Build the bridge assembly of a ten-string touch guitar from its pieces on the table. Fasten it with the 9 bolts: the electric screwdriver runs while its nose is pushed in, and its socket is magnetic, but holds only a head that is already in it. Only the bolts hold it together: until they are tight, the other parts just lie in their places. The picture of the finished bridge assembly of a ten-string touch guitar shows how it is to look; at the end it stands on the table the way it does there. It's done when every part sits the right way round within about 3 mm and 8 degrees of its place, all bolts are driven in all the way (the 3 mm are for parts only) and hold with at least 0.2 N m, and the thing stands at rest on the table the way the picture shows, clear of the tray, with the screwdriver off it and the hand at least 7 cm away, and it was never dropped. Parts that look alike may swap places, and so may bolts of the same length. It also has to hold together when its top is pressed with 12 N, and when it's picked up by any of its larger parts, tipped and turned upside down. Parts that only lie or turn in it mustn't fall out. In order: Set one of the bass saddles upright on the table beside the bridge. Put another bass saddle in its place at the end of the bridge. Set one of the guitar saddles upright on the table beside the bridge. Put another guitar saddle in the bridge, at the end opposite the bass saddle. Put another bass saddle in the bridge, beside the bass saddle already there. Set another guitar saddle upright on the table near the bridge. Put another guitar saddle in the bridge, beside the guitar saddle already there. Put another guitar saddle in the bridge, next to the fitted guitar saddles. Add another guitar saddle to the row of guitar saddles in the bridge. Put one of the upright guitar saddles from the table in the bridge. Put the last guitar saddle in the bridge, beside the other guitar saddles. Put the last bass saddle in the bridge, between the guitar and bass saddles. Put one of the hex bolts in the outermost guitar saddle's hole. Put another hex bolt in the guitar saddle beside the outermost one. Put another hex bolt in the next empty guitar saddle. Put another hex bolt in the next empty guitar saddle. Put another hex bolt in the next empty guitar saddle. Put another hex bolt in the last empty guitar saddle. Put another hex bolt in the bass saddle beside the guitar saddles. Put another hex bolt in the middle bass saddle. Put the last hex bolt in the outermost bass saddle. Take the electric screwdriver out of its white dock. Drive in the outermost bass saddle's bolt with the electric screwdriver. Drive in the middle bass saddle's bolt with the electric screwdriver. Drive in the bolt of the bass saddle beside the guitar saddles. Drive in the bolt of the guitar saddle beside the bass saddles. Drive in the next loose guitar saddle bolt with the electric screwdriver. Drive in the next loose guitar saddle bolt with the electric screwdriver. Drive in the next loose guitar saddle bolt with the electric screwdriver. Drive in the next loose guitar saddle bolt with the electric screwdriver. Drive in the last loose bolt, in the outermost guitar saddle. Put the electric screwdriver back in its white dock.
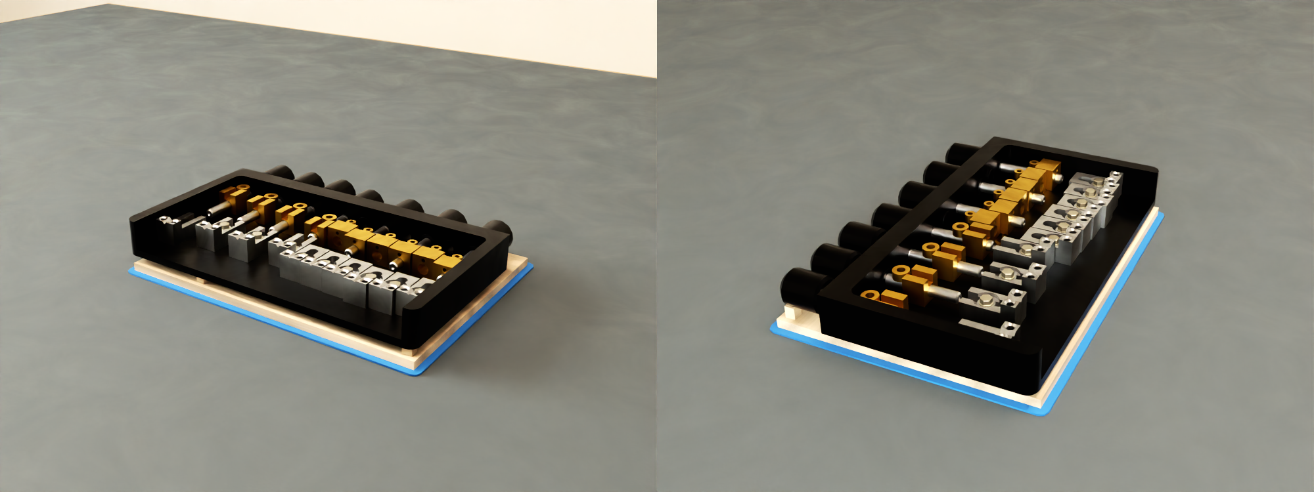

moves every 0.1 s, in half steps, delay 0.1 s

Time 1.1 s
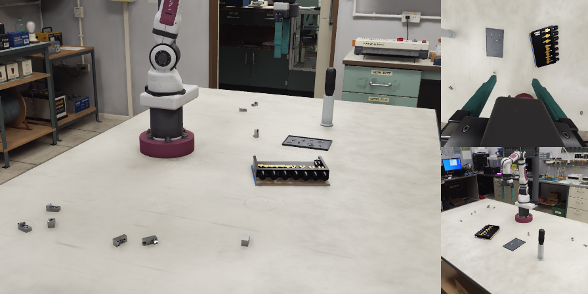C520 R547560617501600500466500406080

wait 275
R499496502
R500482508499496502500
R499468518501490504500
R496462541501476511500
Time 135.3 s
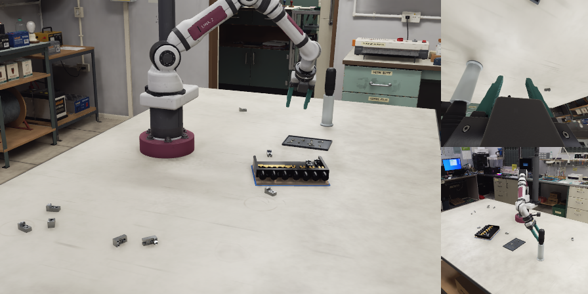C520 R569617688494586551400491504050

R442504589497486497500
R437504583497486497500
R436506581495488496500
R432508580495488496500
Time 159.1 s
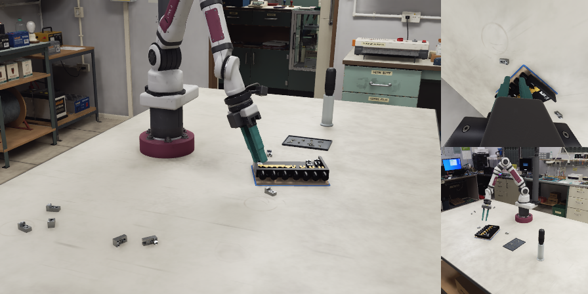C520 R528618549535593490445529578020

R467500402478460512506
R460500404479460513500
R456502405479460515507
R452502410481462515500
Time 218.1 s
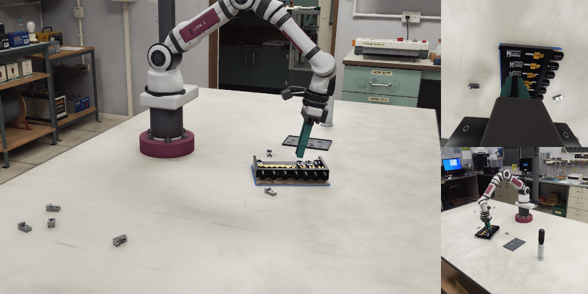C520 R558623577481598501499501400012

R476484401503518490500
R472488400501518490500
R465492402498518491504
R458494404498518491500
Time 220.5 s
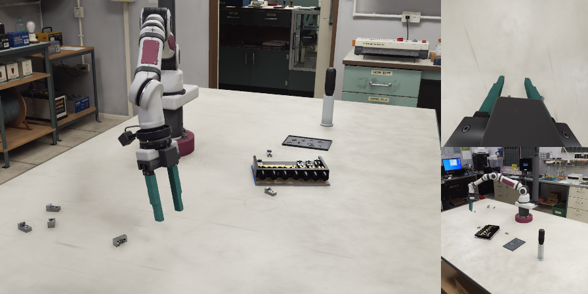C520 R475622480517598489435503424045

R418518480494512498500
R433524486494508498500
R448524491494506500500
R468524496496504501500
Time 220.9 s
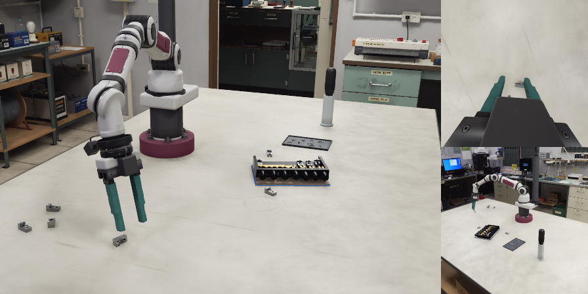C520 R457626476519597484429502429042

R484522499
R494514500500502500500
hold
R500500500
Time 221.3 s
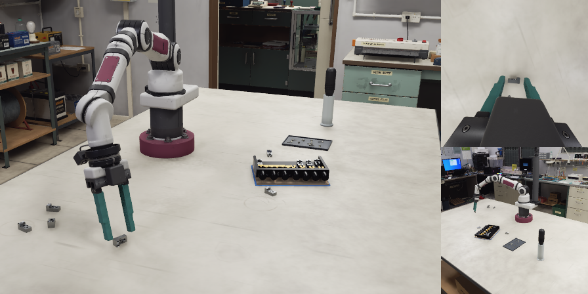C520 R453630475519597482428501431042

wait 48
R500502500
R500508500500498500500
R500512500
R500514500500498500500
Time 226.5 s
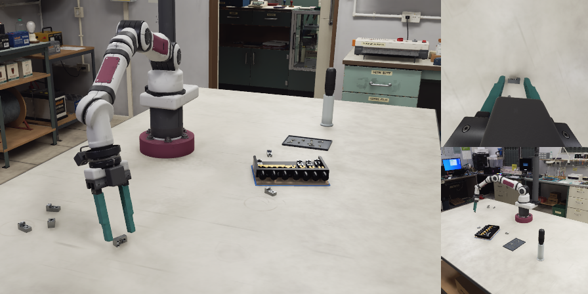C520 R453631475518597482428501430042

R500514500
R500512500
R500508500
R500504500
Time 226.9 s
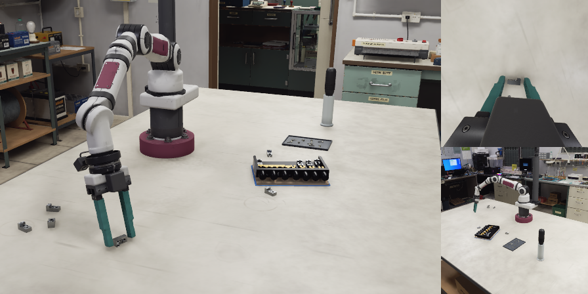C520 R453634476519597482429501430042

R499502502
R499502502500500500460
R500500500500500500460
R500500500500500500460
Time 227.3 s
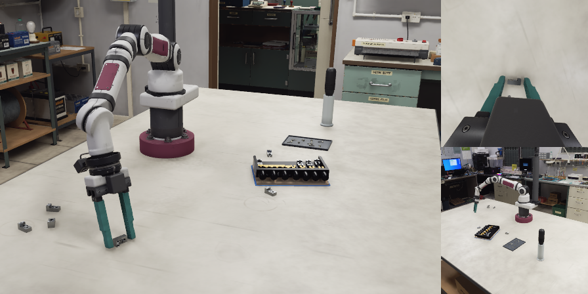C520 R453634476519597482429501430042

R500500500500500500462
hold
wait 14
R500498500
R502486501500498500500
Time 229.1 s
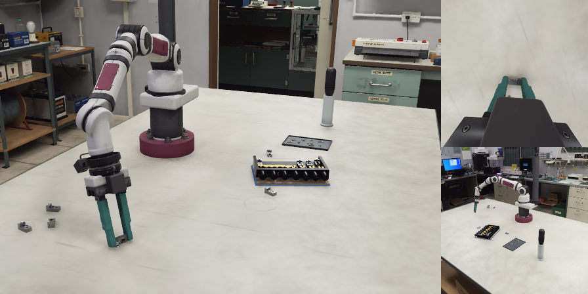C520 R453634476519597482429501430028

R508472502499496502500
R528464513499484502500
R551464526502468501500
R567472541504458501500
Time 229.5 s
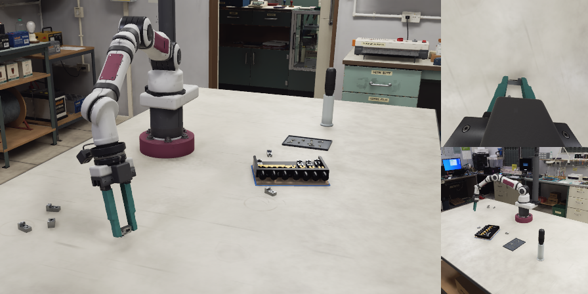C520 R457628477519597483435499424028

R574482554502454501500
R576490561502450501500
R573494564502450499500
R570498567502450499500
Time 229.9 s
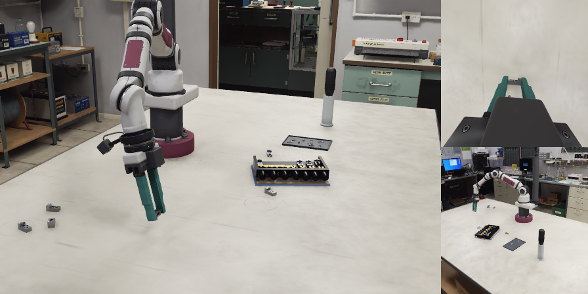C520 R472625489522597491465499406028

R566502572502448499500
R563504575502448499500
R558506576502448499500
R551512572502450499500
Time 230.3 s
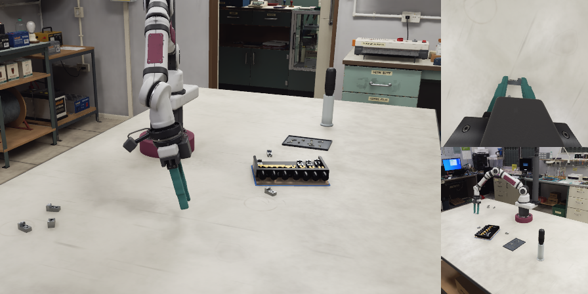C520 R486625504524597500501500400028

R544518563503456497500
R532526545501466496500
R522532530501476498500
R512528514501486498500
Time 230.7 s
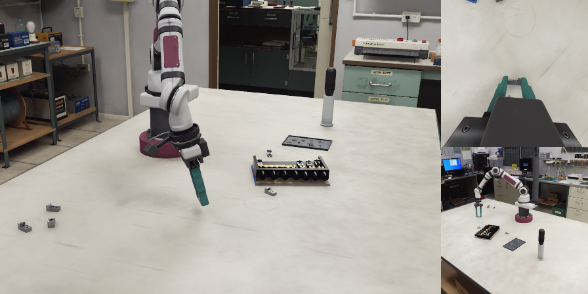C520 R494630516524597508530500405028

R503520503
R500514500
R500508500
hold
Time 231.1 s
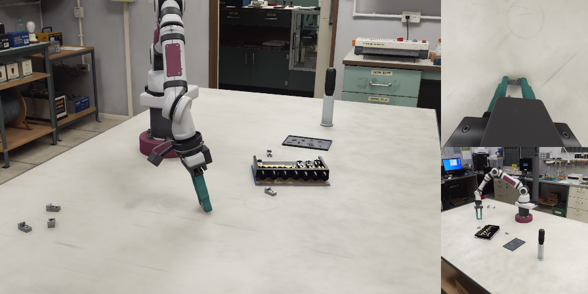C520 R495634517524597509534500406028

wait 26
R500500500500500500514
R500500500500500500513
hold
hold
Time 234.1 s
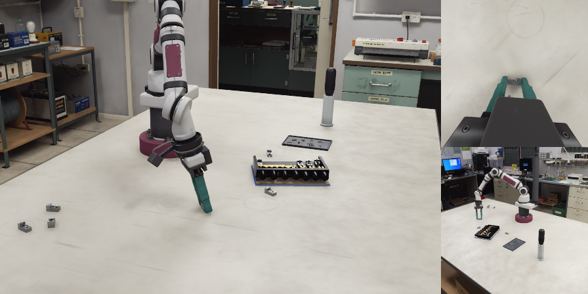C520 R495634517524597509534500406038

R500490500
R500474500501504502500
R499466502502516507500
R499466502504532514500
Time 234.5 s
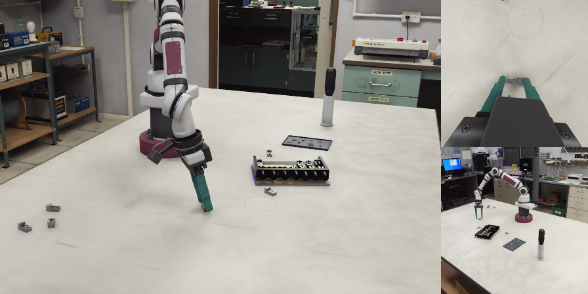C520 R495631517524597509533501406041

R500472500505546518500
R500480500504556520500
R498486499502558521500
R498490499499560523500
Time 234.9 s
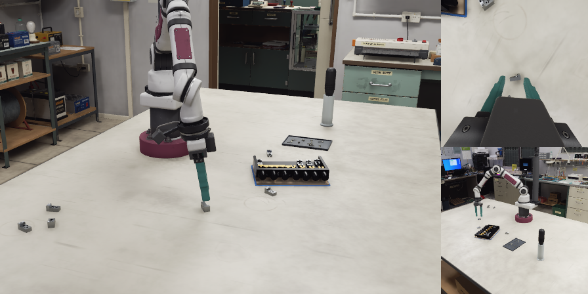C520 R495625517514599505501505400041

R498492499497560522500
R500494500496560520500
R500494500492562519500
R500496500490562518500
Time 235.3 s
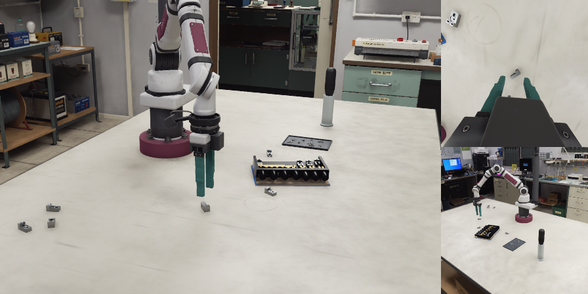C520 R495623517500600500458500409041

R500498500488562517500
R500498500487562517500
R500498500483562516500
R500498500481562515500
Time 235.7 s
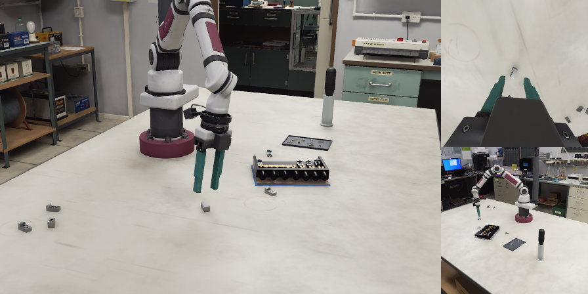C520 R495623517486599495423485438041

R500500500479562515500
R500500500477562514500
R500500500475562513500
R501500498471560512500
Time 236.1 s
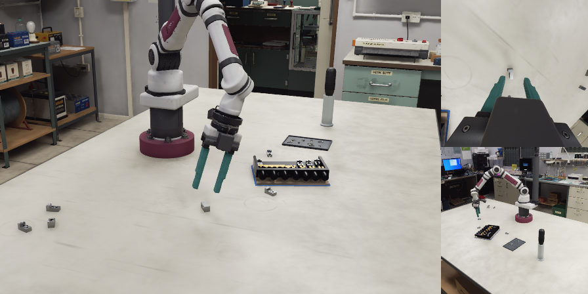C520 R495623517471595489406470482041

R502502501469560512500
R501504502467558511500
R500504500464556510500
R500504500462556509500
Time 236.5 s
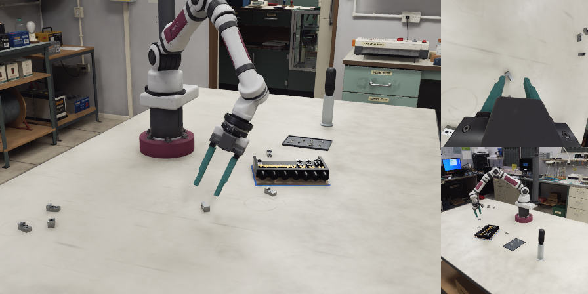C520 R495623517457589484412463531041

R500504500460554509500
R500506500460552507500
R500508500461548505500
R498508499461542505500
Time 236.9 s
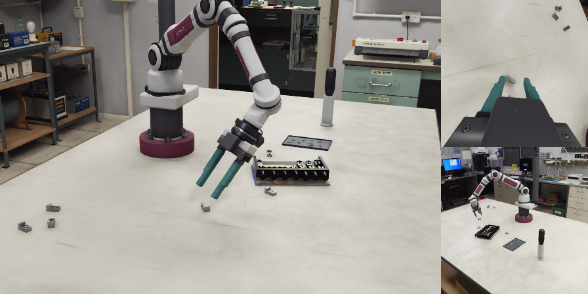C520 R495624517445581479436474572041

R498510499465534504500
R500512500472528504500
R501514498478522504500
R500516500485514502500
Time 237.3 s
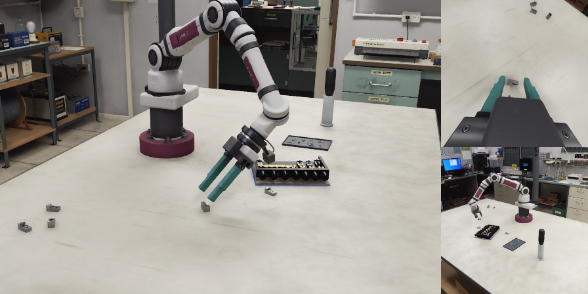C520 R495626517436573476459493591041

R500514500492508500500
hold
hold
hold
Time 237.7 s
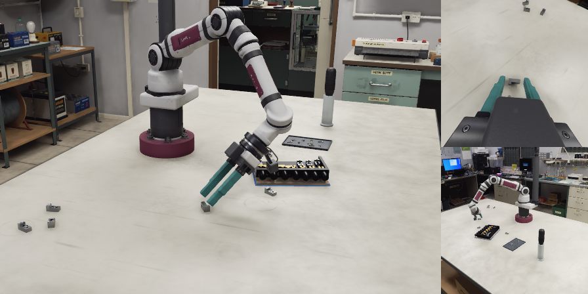C520 R495629517434571476466500594041

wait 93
R498502499
R498506499
R498512501
R498516501
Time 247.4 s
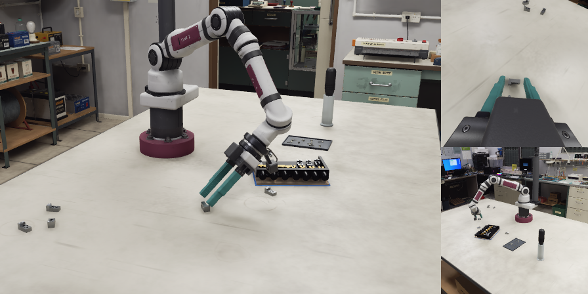C520 R494629517434571476466500594041

R498516499
R500512500
R502510501
R502506501
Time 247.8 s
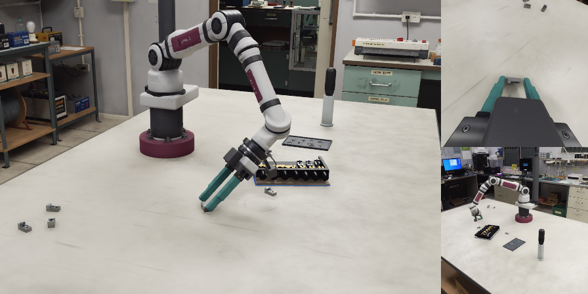C520 R494632517434571476466500594041

hold
R500500500498500499460
hold
hold
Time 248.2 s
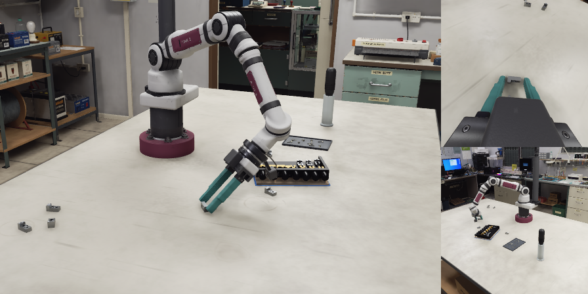C520 R494633517434571475466501594041

hold
hold
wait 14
R500494500502498501500
R502480501506496502500
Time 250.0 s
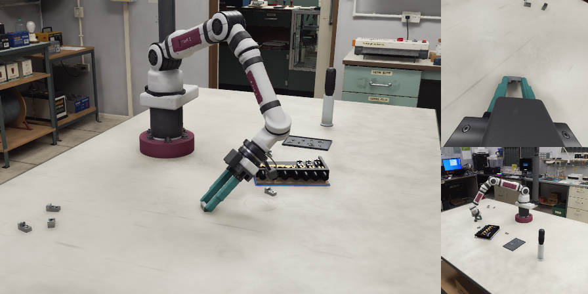C520 R494633517434571475466501594028

R505468506516492501500
R508468515533480502500
R512474522546470501500
R514480529554466502500
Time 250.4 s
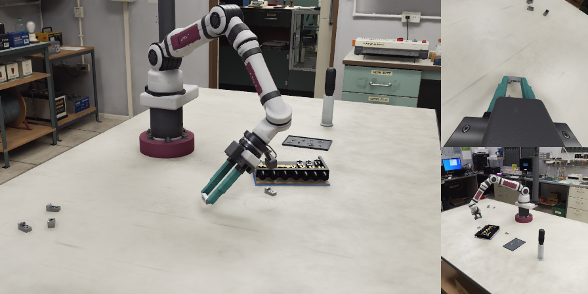C520 R495628518435573479458489590028

R514486536556462500500
R514490538557460498500
R513494539557460496500
R511496541558460495500
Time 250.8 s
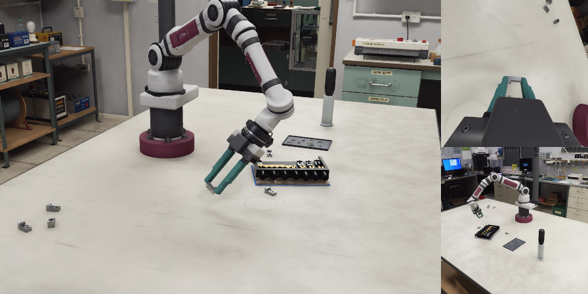C520 R498624525439579492436457563028

R511498541558460495500
R511498541557460492500
R509500540555458492500
R506500542555458490500
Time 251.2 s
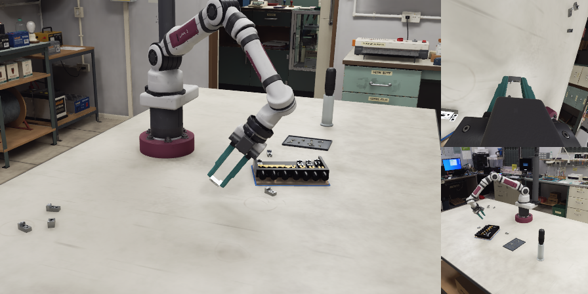C520 R501624534443581508421442519028

R506502542556460488500
R507504540557460486500
R507506540555460485500
R505510539555460483500
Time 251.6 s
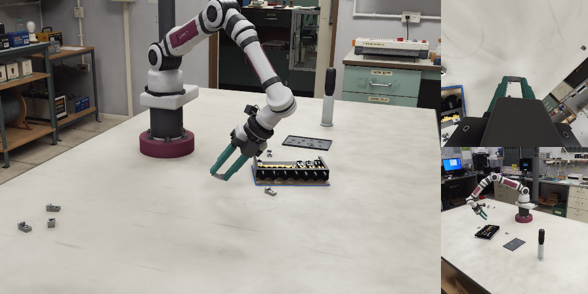C520 R502624542445580524417451471028

R504512535554462481500
R503514530549466482500
R503518526543470484500
R503522518534476485500
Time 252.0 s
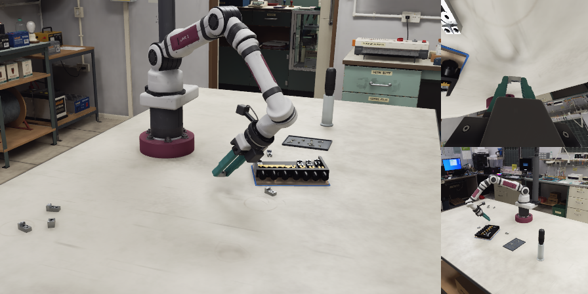C520 R503627550446575539427480435028

R503526511524484489500
R503524505512492493500
R502518501
R500510500
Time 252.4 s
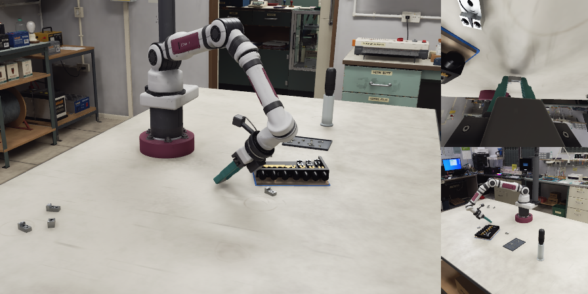C520 R504632553446571546435500424028

R500504500500500500500
hold
hold
hold
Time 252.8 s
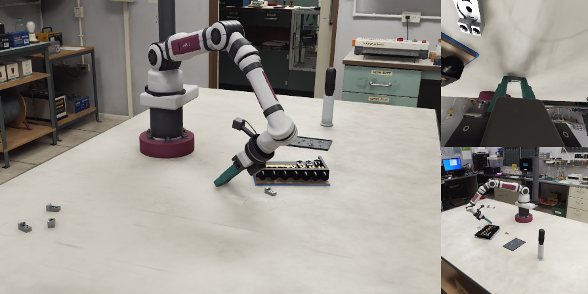C520 R504633553446571546435500424028

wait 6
R500500500500500500514
hold
hold
hold
hold
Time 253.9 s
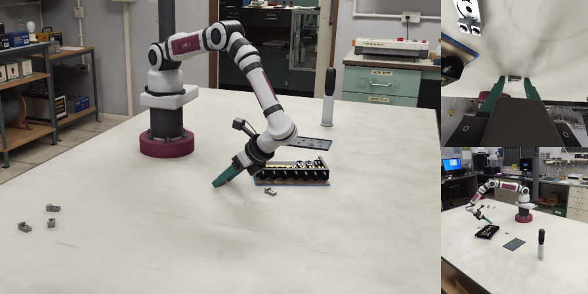C520 R504633553446571546435500424042

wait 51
R499484498
R497466497
R488450486495506494500
R474442469492514491500
R459448448489520488500
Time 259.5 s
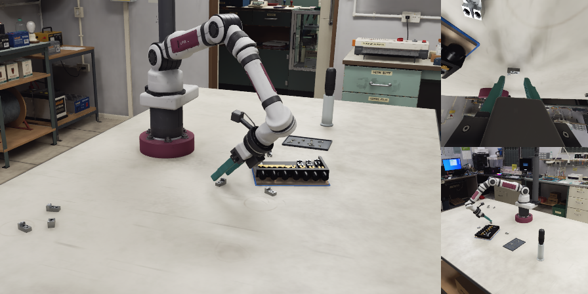C520 R502627552448573545434500425042

R447462432486526485507
R437474425483528487500
R431484425483528488517
R428490428483526488500
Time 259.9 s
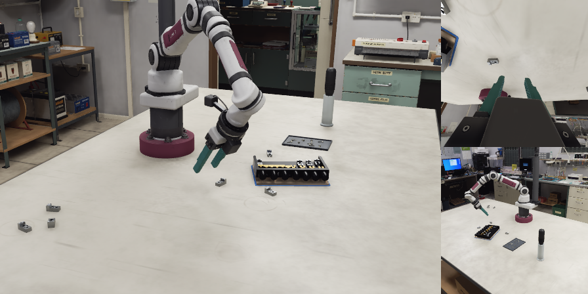C520 R492618538465582546421501438049

R425492431483524488510
R420494434481524492500
R417496437481526492509
R412496444481524494500
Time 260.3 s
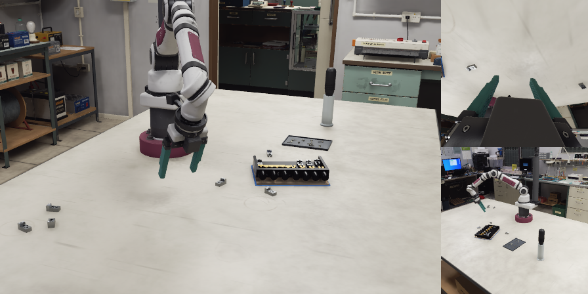C520 R475616523481589540411501454069

R411496450481524494500
R409498456480524496500
R406502459480522496500
R402504464480522498500
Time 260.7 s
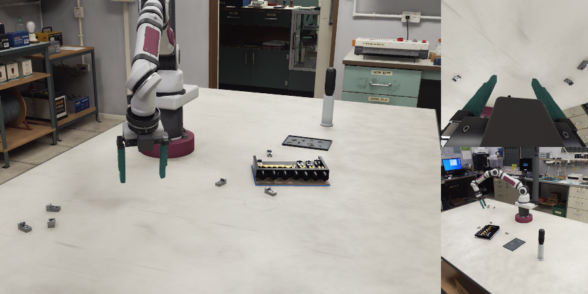C520 R456615513492595531404501472078

R399504469482522499500
R397506475482522499500
R397510481481522501500
R400510486481522501500
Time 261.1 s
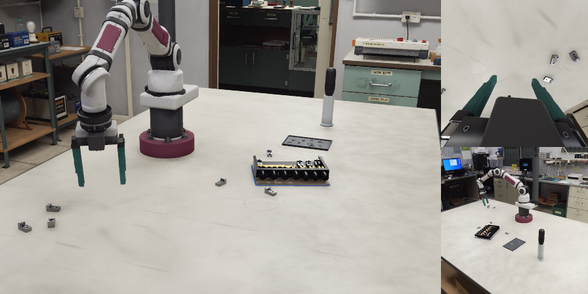C520 R435615506499598518401501488078

R405512490481520501500
R415516497484518504500
R429518506486516504500
R448524507489510503500
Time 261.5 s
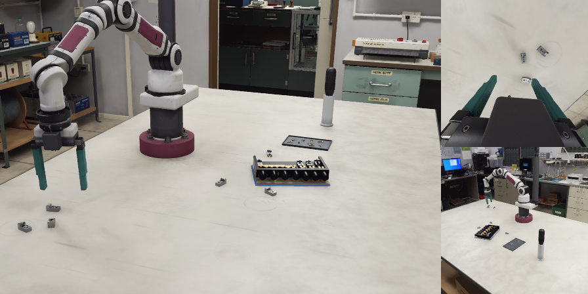C520 R415618505501600506400501503078

R467528507493506502500
R482520503496504501500
hold
hold
